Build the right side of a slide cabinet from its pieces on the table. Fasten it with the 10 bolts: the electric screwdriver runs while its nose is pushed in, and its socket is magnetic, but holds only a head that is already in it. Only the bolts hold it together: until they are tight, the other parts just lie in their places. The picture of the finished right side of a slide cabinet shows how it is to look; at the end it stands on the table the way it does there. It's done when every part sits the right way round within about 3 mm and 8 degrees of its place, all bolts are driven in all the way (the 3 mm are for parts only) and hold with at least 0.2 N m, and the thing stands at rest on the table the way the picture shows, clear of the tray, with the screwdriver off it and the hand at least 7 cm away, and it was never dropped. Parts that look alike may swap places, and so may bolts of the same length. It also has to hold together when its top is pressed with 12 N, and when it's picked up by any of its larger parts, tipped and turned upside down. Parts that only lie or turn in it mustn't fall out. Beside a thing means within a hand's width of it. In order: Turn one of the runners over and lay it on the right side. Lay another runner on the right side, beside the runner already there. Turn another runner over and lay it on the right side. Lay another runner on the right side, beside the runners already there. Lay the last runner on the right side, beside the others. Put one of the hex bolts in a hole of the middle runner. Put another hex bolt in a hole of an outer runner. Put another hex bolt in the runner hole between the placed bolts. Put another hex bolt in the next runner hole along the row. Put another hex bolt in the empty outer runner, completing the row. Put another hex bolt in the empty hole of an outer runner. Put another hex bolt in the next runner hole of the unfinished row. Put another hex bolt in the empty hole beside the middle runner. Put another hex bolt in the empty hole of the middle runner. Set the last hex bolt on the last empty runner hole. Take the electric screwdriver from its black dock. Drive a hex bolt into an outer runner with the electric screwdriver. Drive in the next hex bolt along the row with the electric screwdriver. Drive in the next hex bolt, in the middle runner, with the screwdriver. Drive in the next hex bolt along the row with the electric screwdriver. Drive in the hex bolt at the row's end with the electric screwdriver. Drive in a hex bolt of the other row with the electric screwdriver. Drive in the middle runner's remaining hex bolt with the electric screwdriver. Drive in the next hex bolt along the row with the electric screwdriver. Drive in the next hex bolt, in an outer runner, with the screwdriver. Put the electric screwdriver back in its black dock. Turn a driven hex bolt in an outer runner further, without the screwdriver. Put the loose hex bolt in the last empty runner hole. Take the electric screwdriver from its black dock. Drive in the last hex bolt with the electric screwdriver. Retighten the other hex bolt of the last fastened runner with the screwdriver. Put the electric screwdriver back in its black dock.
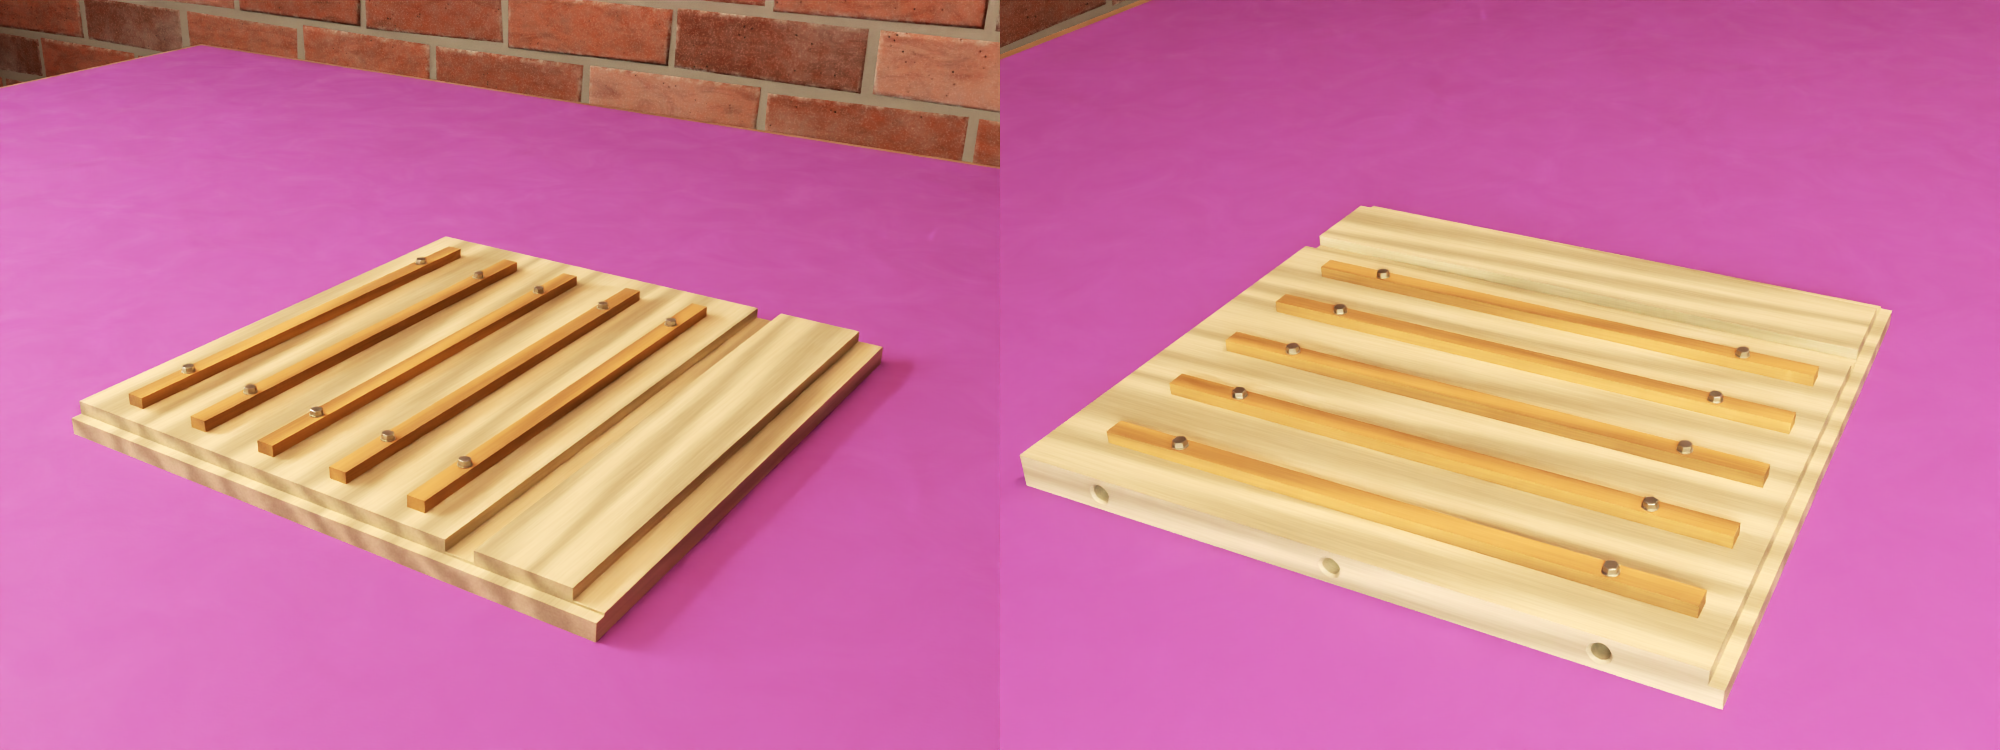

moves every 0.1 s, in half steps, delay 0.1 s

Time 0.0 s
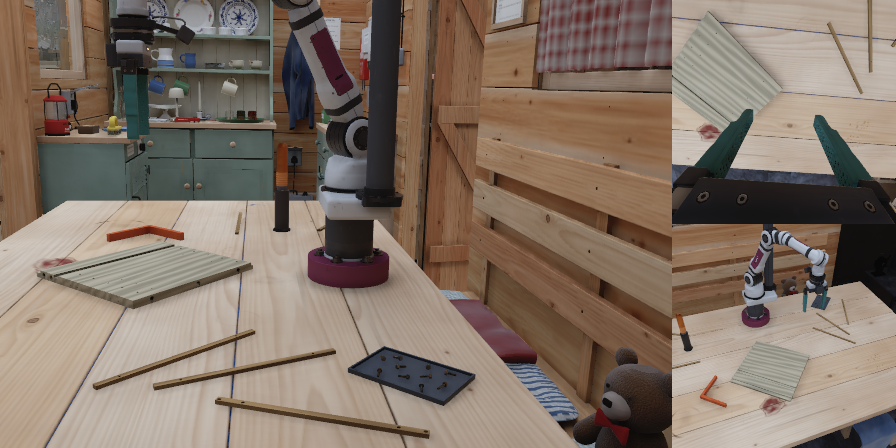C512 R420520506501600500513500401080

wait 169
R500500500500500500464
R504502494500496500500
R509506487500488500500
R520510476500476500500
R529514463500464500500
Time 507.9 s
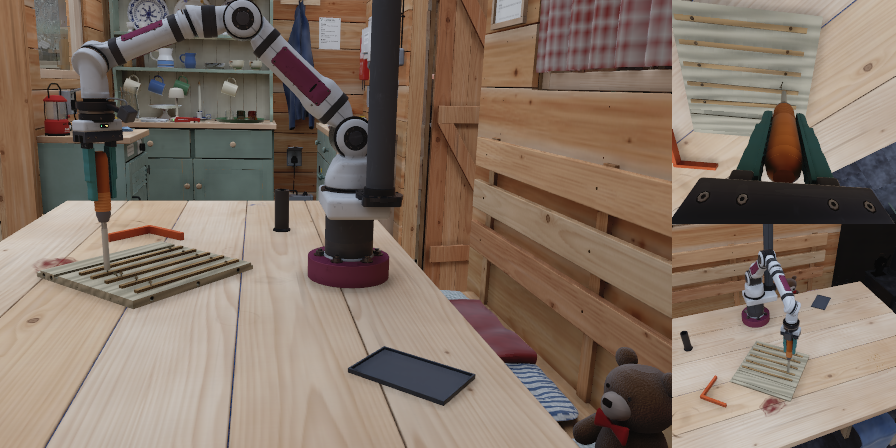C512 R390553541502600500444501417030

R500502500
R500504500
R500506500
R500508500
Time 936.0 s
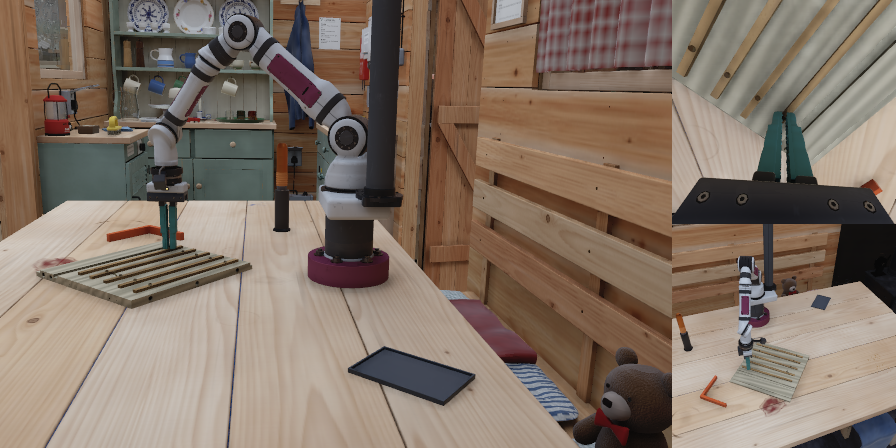C512 R408589587501600499400501500005

hold
R499516503502494499500
hold
R499516503500494500500
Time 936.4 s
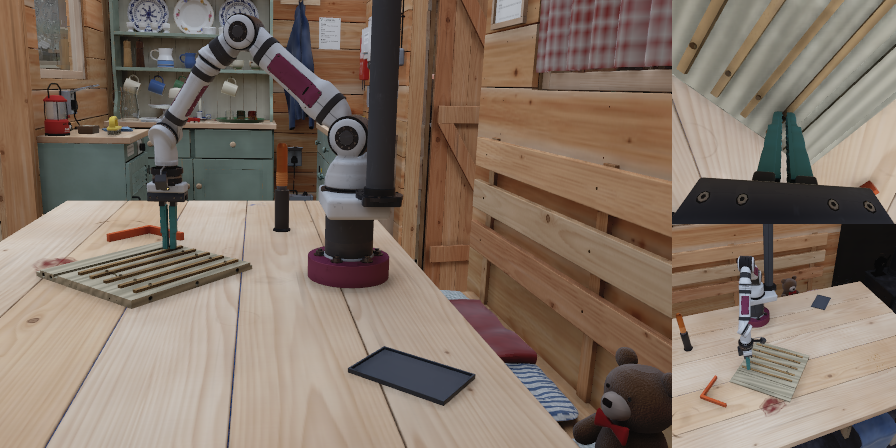C512 R408589587501600499400501497005

hold
R499516503501496502500
R499516503503496501500
R499516503502494499500
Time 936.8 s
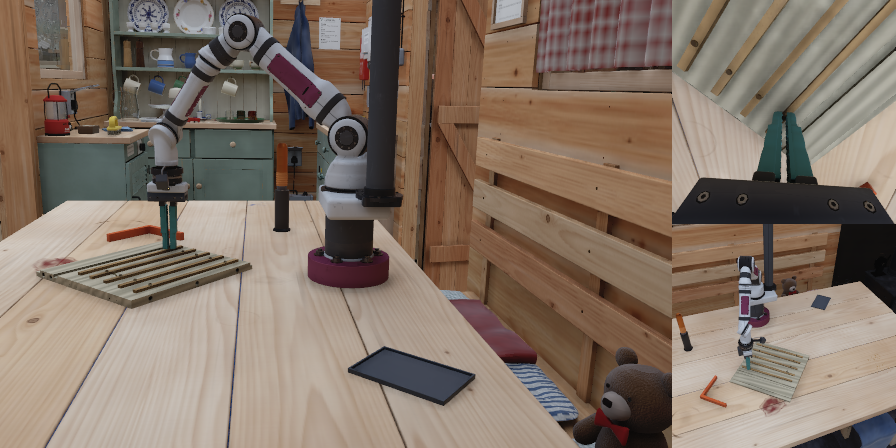C512 R408589587500600499400500495005

hold
R499516503501496502500
R499516503501494502500
hold
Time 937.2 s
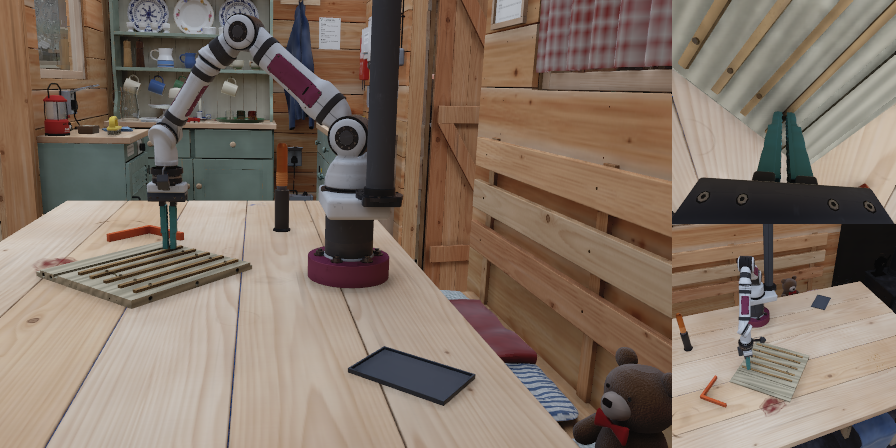C512 R408589587500600499400500492005

R499514503502494499500
hold
R501514502500496500500
R501516502501496502500
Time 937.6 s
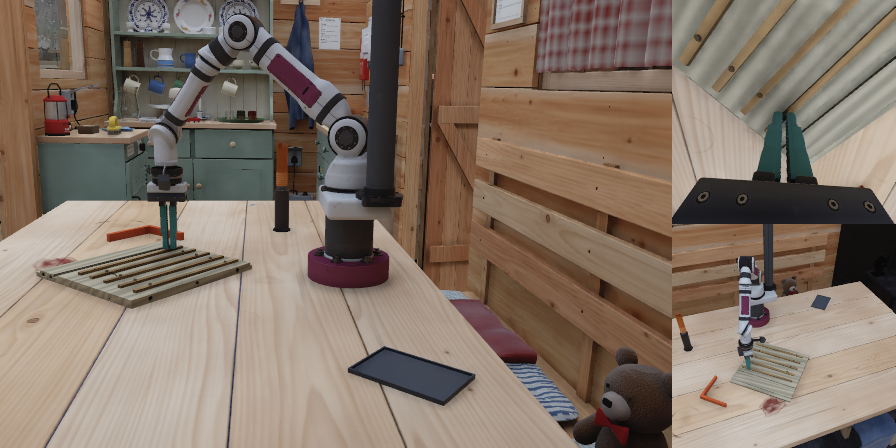C512 R408589587501600499401500489005

R501516502501494502500
R501514502502494499500
hold
R499514503502496499500
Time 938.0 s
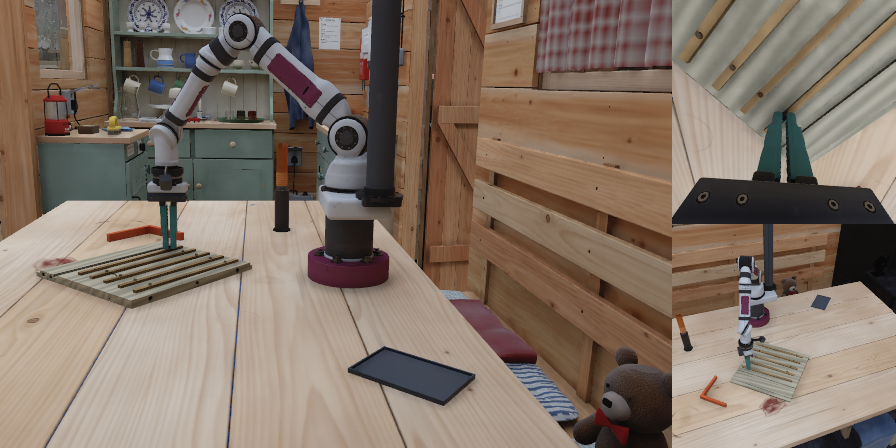C512 R408589587500600499401500487005

R499516503500494500500
hold
R499516503500494500500
hold
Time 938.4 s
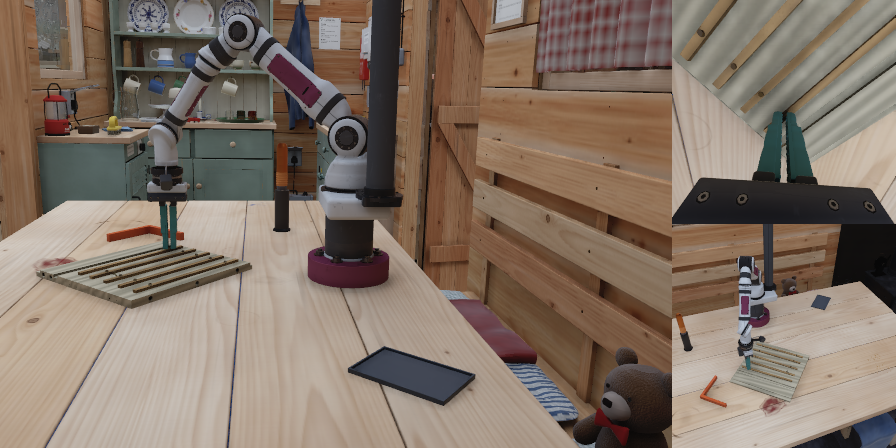C512 R408589587501600499401500484005

R501516502501496502500
R498516501501496502500
R501516502502494499500
R501516502502494499500
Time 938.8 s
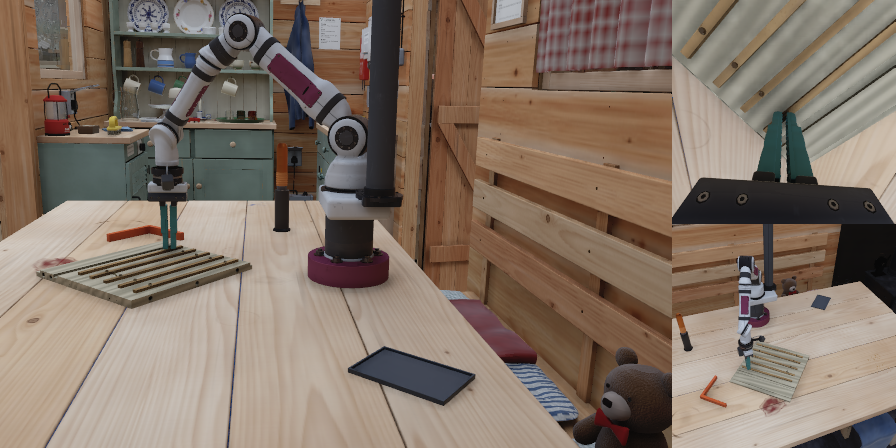C512 R408589587500600499402500482005

hold
R499516503500496500500
R499516503500494500500
hold
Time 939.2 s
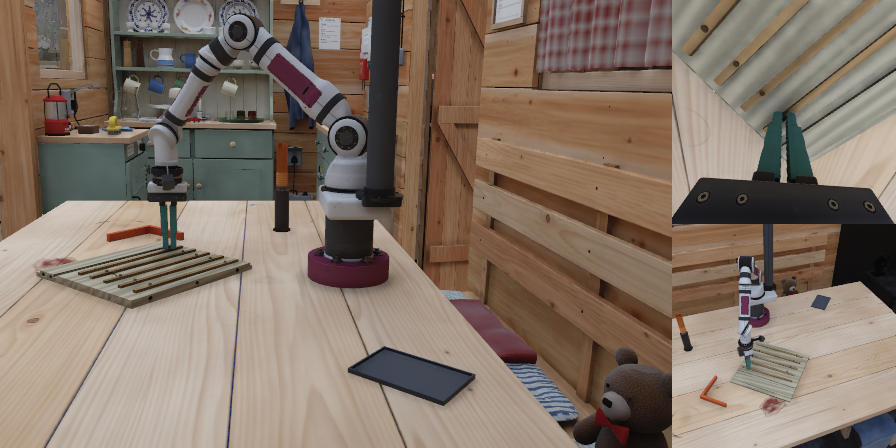C512 R408589587501600499402500480005

R498516501503494501500
hold
R498516501500494500500
hold
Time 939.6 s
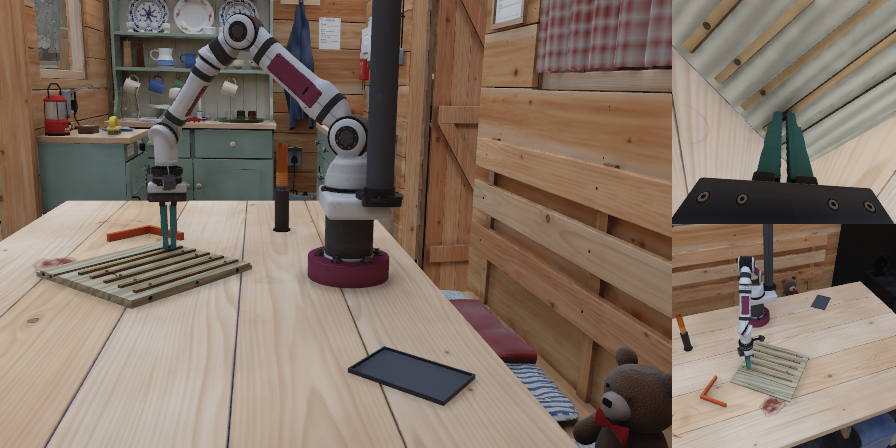C512 R408589587501600499403500477005

R499516503500496500500
R499516503501494502500
hold
R499516503500496500500
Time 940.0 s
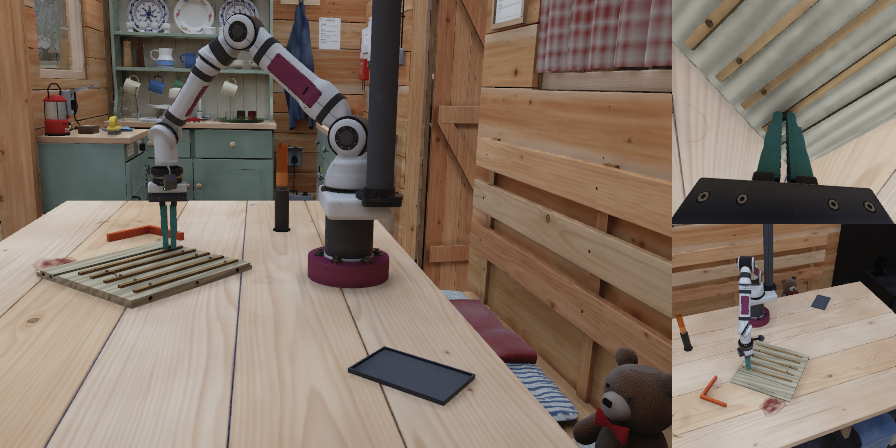C512 R408589587500600499403500474005

R499516503500494500500
hold
R499516503503494501500
hold
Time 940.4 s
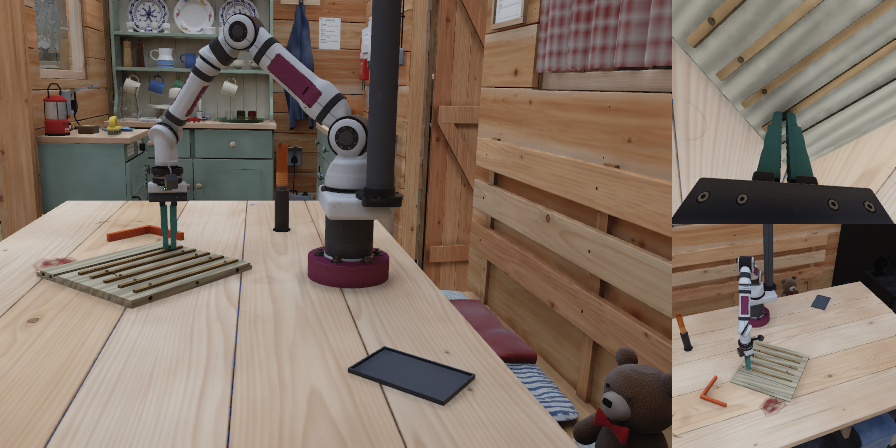C512 R408589587500600498404500472005

R499516503500496500500
R499516503500496500500
hold
hold
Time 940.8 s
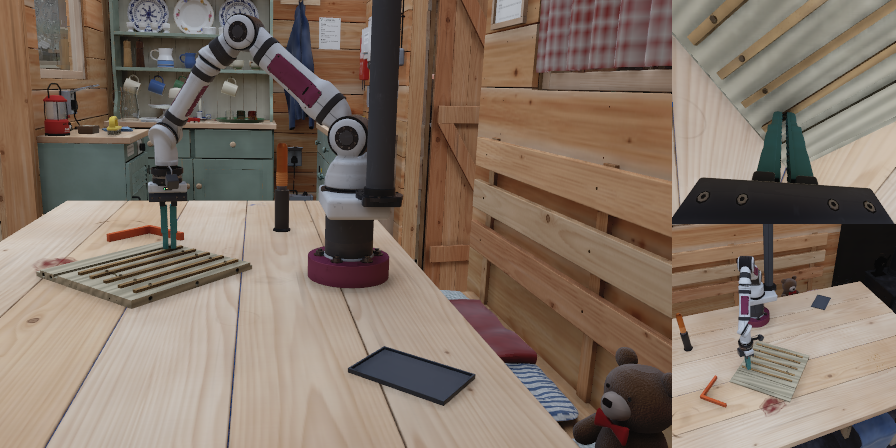C512 R408589587501600498405500470005

hold
hold
hold
R499514503
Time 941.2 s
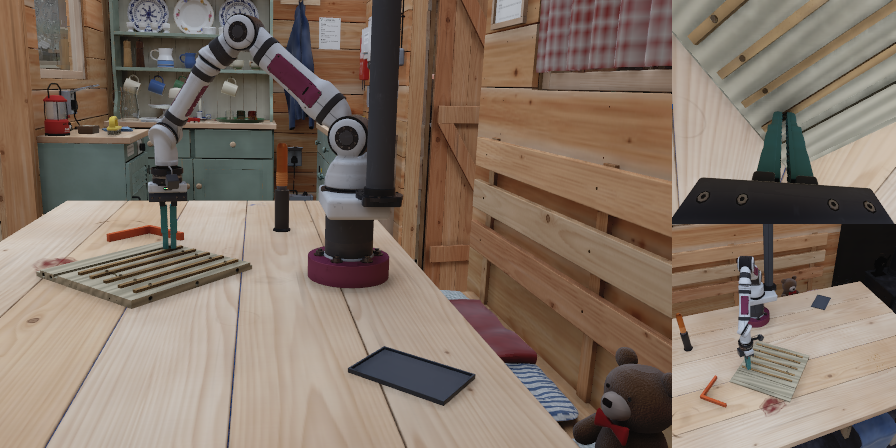C512 R408589587501600498405500470005

R500508500
R500504500
R500500500
R500496500
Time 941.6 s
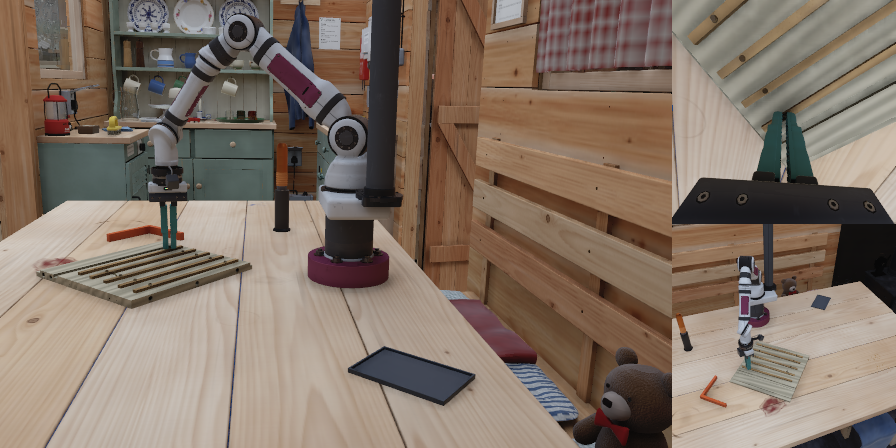C512 R408589587500600499405500470005

hold
R500496500500498500514
R500496500500498500506
hold
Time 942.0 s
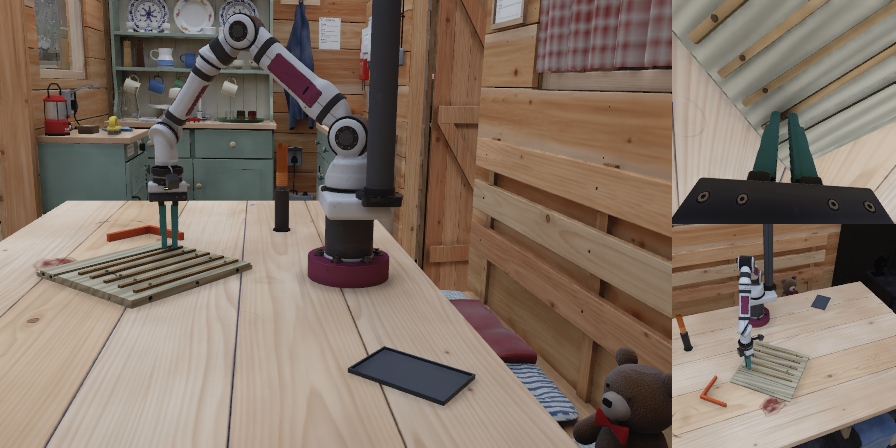C512 R408589587500600499405500469017

hold
hold
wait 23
R499500498500518500503
R499500498500554500500
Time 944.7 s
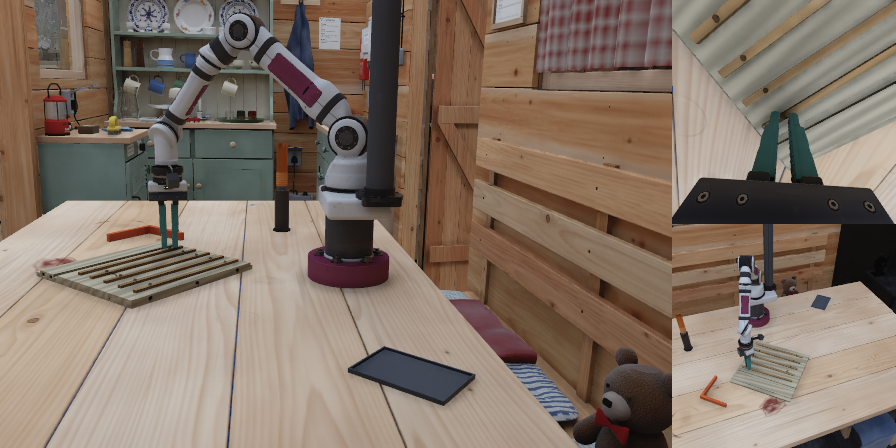C512 R408588587500600499405500469011

R500500500500564500500
R501500502500540500497
hold
hold
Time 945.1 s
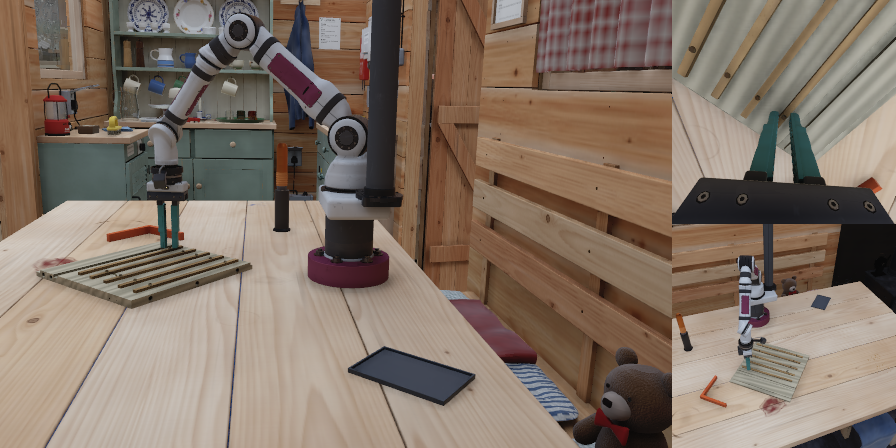C512 R408589587500600499400500502014

hold
hold
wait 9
R500502500
hold
